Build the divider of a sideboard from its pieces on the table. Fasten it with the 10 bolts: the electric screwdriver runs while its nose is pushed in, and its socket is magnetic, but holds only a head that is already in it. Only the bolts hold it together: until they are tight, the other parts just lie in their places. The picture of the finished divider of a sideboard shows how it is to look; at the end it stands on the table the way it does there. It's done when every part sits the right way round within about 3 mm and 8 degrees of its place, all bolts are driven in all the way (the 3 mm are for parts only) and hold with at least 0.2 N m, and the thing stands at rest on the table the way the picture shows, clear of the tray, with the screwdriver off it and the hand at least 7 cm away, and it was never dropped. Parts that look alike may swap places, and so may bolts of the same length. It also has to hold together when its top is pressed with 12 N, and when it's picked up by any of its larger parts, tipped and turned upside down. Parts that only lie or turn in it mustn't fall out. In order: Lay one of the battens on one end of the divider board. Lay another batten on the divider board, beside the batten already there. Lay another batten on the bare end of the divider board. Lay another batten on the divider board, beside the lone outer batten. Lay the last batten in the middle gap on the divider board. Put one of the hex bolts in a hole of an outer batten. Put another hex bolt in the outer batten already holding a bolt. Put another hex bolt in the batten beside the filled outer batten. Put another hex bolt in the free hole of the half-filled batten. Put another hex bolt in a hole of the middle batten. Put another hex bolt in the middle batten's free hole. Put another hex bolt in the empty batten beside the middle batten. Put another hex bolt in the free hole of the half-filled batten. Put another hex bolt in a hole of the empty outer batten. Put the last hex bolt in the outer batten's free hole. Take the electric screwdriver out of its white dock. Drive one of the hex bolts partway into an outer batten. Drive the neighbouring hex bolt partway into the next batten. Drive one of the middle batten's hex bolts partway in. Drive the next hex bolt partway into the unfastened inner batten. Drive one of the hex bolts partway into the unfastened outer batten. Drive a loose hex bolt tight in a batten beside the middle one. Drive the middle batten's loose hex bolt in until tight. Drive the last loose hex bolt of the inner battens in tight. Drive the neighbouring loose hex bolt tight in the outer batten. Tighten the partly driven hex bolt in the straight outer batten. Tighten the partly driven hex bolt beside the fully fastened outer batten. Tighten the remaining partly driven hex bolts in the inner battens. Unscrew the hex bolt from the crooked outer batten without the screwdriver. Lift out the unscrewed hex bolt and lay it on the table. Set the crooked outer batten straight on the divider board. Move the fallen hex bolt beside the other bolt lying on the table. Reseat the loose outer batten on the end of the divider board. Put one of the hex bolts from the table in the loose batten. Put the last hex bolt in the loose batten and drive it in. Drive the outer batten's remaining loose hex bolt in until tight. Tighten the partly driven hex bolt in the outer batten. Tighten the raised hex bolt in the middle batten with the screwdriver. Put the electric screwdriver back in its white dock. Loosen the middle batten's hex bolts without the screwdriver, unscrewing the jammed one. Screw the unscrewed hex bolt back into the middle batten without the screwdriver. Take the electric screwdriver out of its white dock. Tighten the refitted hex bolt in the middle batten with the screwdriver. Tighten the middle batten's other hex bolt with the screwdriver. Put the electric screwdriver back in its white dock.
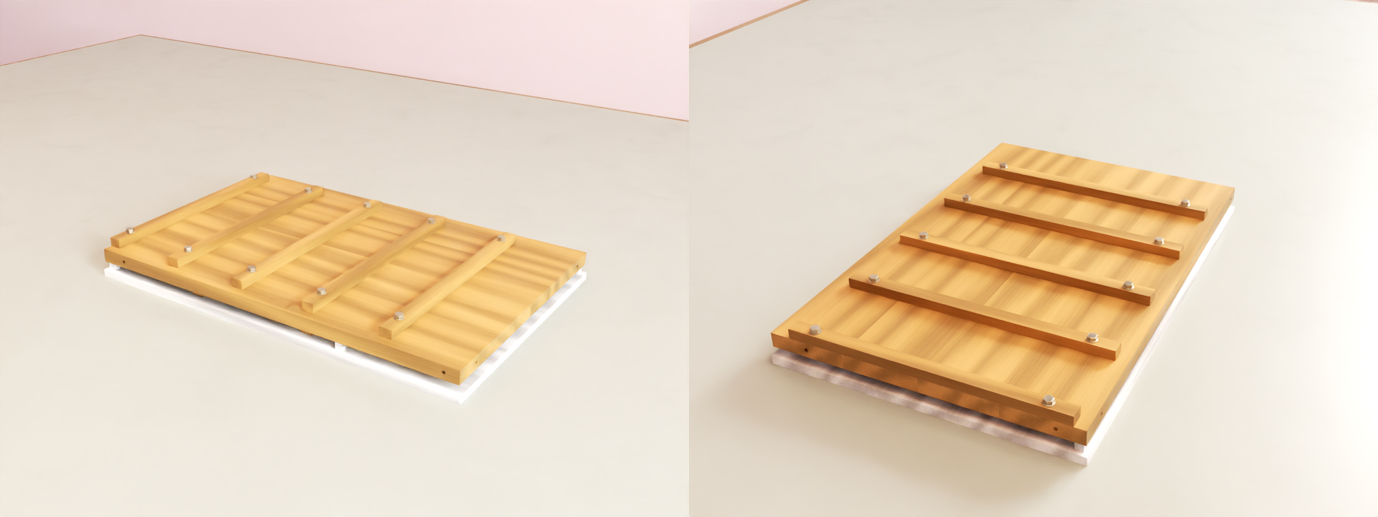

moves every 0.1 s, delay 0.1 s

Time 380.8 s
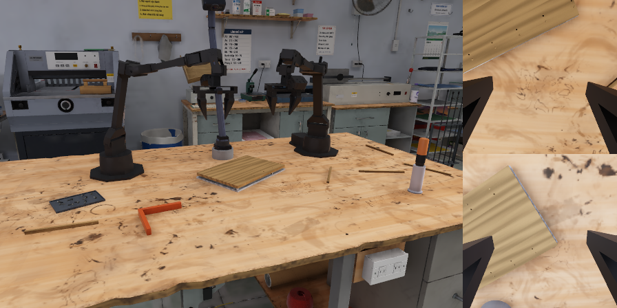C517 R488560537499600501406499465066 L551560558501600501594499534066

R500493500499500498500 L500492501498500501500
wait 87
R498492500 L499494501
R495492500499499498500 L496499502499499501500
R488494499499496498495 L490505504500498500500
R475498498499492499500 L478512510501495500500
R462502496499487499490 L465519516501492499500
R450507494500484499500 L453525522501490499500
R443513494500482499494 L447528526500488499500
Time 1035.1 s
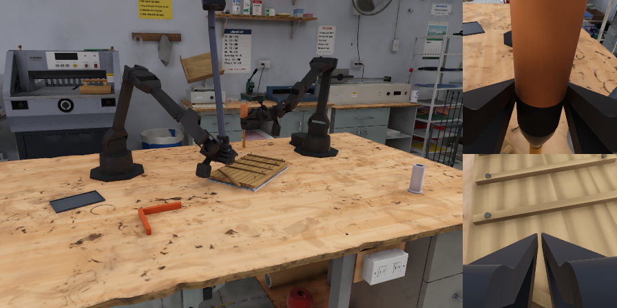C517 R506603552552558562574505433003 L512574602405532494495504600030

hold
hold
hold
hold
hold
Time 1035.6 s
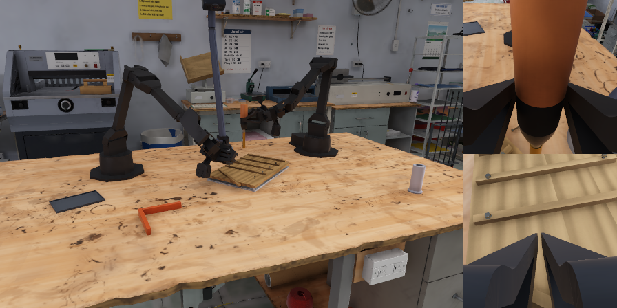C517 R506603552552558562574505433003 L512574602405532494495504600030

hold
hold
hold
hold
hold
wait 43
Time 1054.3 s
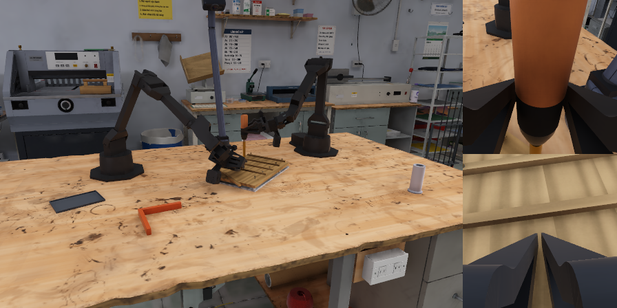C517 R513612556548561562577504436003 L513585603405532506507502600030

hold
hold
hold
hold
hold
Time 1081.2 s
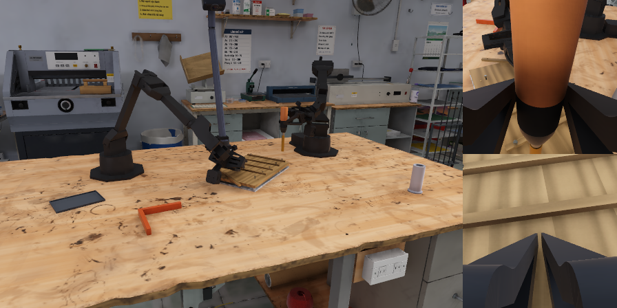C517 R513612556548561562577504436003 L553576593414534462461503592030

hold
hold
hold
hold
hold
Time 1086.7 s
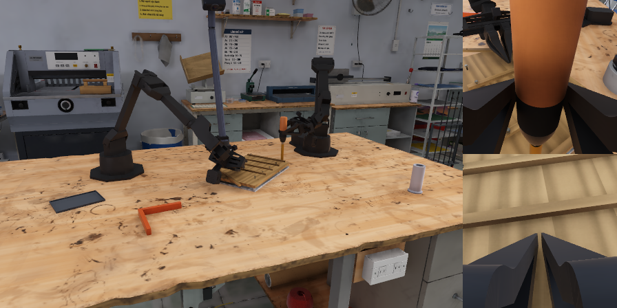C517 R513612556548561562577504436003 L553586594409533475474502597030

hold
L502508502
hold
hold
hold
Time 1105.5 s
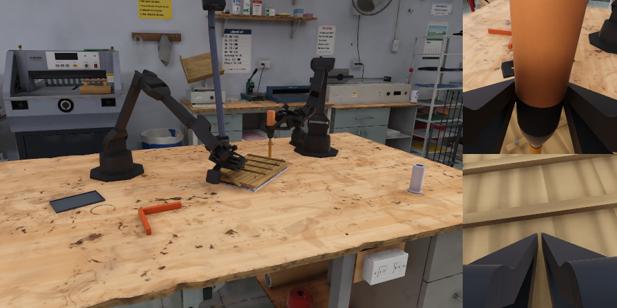C517 R513612556549561562577504436003 L535575567415532458457505590030

L501512503500502502500
L501511501500503502500
L500506499499504502500
L500502498499505502500
L499499498499505502500
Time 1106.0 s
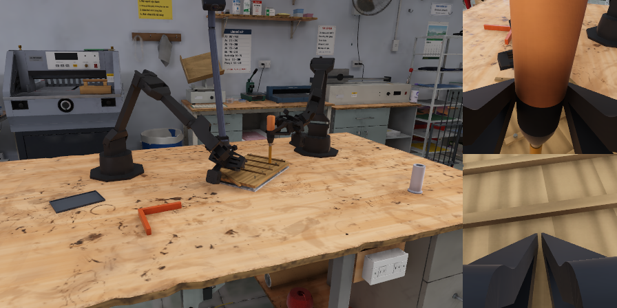C517 R513612556549561562577504436003 L536580567414532461460505592030

L499496497
L498493496498502502500
hold
hold
hold
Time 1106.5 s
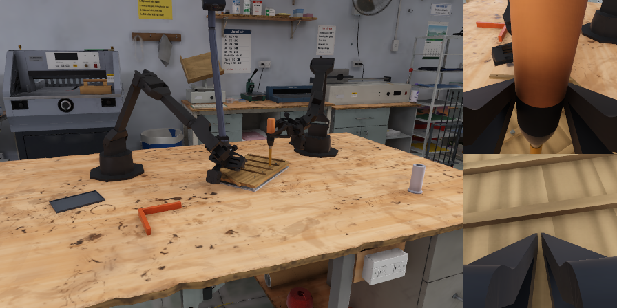C517 R513612556549561562577504436003 L536583568412532465464504593030

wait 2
L499491496
L499492496498502502500
L499494497498503502500
L499496497498504502500
L499498498498504501500
L499497498498504501500
L499499498
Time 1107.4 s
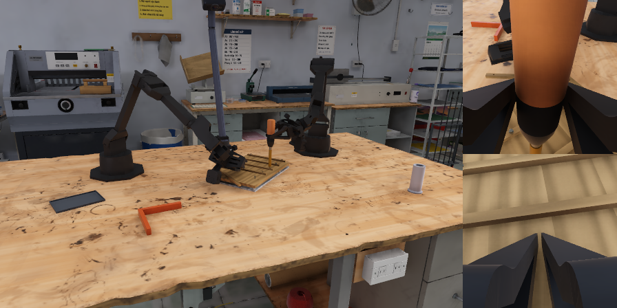C517 R513612556549561562577504436003 L536584568411532468468503595030

L500502498500501500500
L500505499501501499500
L501509500502500498500
L502510501
L501508501502500498500
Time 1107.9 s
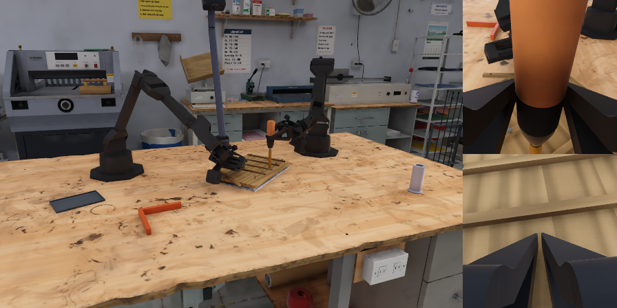C517 R513612555549561562577504436003 L536585568410532471470503595030

hold
hold
hold
hold
hold
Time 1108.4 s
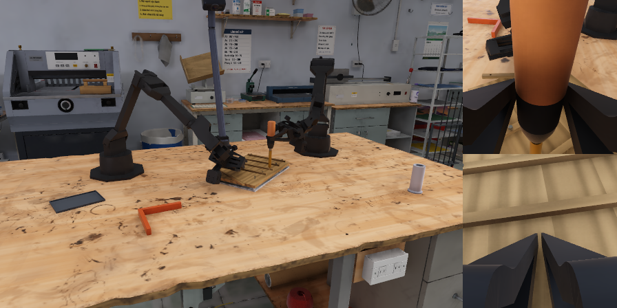C517 R513612555549561562577504436003 L536586568410533470469502595030

L500507502
L500508502
L501509502
L501509502501500498500
hold
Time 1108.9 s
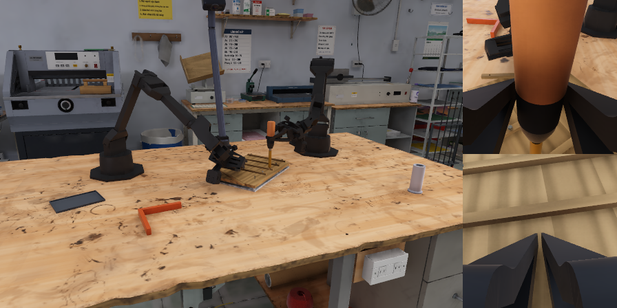C517 R513612555549561562577504436003 L536586568410533470470502595030

hold
hold
hold
hold
hold
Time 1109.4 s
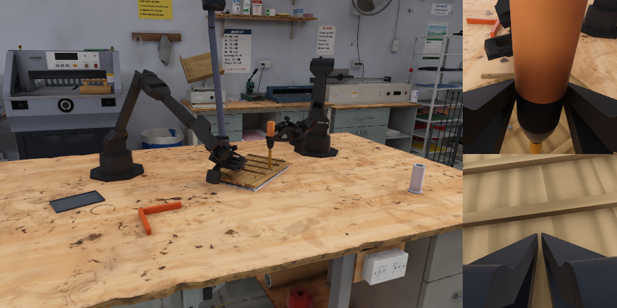C517 R513612555549561562577504436003 L536586568410533470469503595030

hold
L502508502
hold
hold
hold
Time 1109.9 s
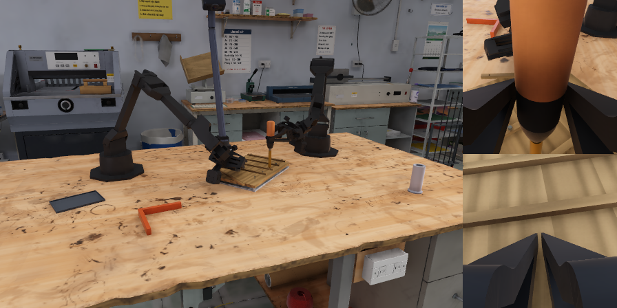C517 R513612555549561562577504436003 L536586568410533470470503595030

hold
hold
hold
hold
L502507501
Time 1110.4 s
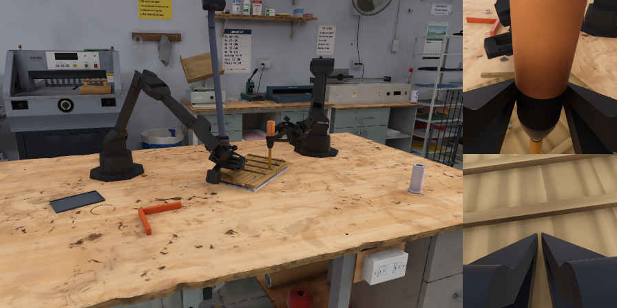C517 R513612555549561562577504436003 L536586568410533470469503595030

L501501501500500499500
L500490500498500501500
L499483499497499502500
L499480499496499503500
L498477499
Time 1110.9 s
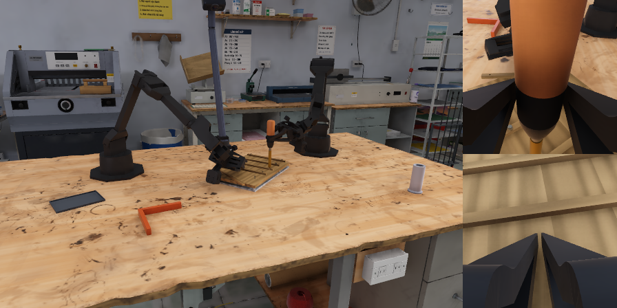C517 R513612555549561562577504436003 L536586568410533470469503595030

L498470498495499503500
L497462496494498503500
L495458493494498502500
L490460485495497501500
L483466472497494501500
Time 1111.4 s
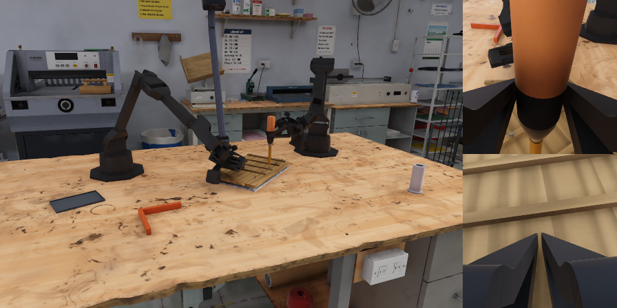C517 R513612555549561562577504436003 L536581568411532468467503594030

L477473464497492501500
L475480461497491502500
L478487468497492502500
L485488477
hold
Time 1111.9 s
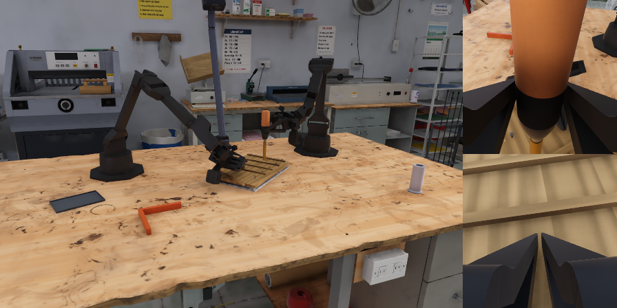C517 R513612555549561562577504436003 L529575556415533459458504591030

hold
hold
hold
hold
hold
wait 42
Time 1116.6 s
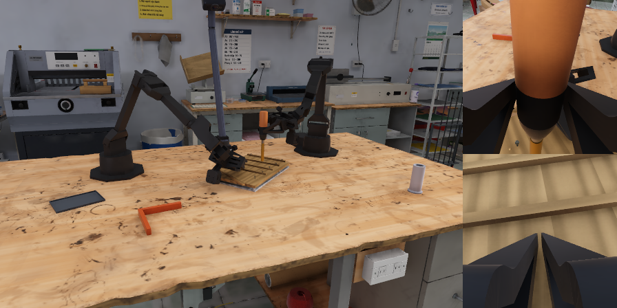C517 R513612555549561562577504436003 L527575554415532457457505590030

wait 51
L498491498
L499496499
L499504501499500501500
L501513502500501501500
L502517502501501501500
L501513501500503502500
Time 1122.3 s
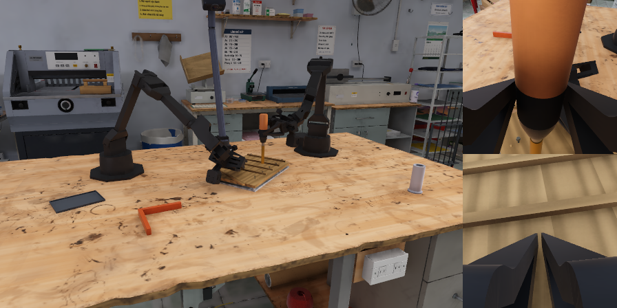C517 R513612555549561562577504436003 L527578554415533458457506590030

L501506498500504502500
L500501498500505502500
L499498498499505502500
L498494497
hold
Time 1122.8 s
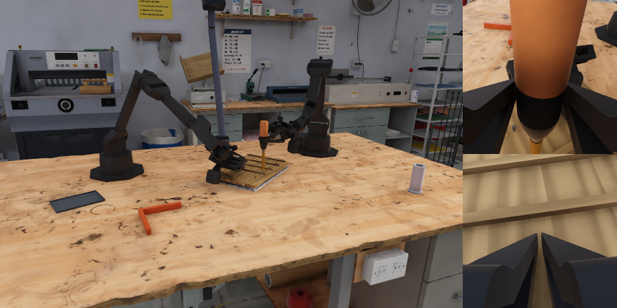C517 R513612555549561562577504436003 L528584555413533463462503592030

L498490497
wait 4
L499490497498501502500
L499492497498502502500
L499495497498503502500
L499496497498504501500
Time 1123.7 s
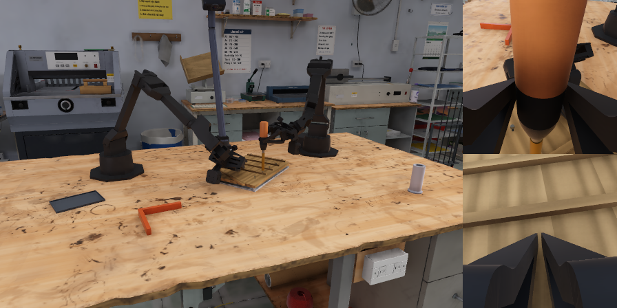C517 R513612555549561562577504436003 L528585555412533465464504593030

L498496497497505501500
L499497498
L500501498499503500500
L501506499501501499500
L501510499502500498500
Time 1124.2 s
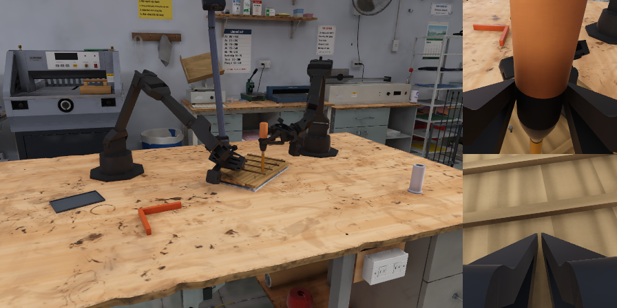C517 R513612555549561562577504436003 L528586555411533469469504595030

L502512500502500497500
L502512500
hold
hold
hold
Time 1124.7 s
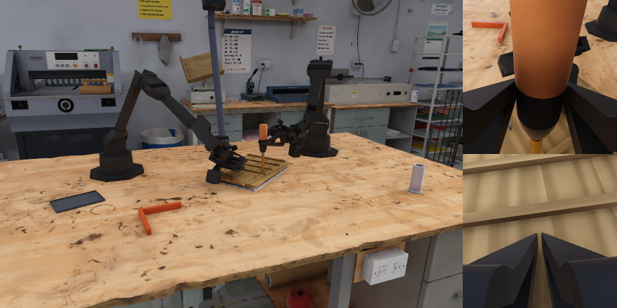C517 R513612555549561562577504436003 L528587555411534469469504595030

hold
hold
hold
L503509500
L503510500502499497500
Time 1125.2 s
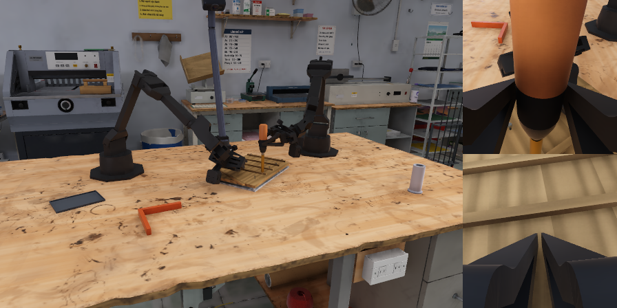C517 R513612555549561562577504436003 L528587555411534469469504595030

hold
L503510500
hold
hold
L504510501
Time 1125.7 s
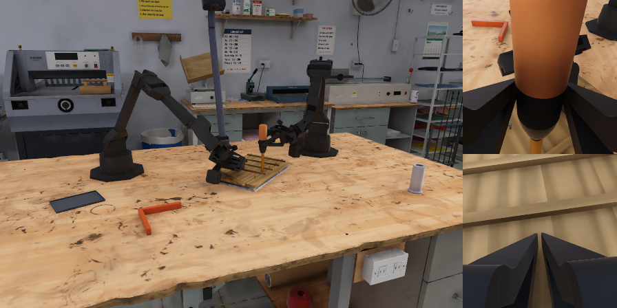C517 R513612555549561562577504436003 L527588555411534469469504595030

hold
hold
hold
hold
L503511501502500498500
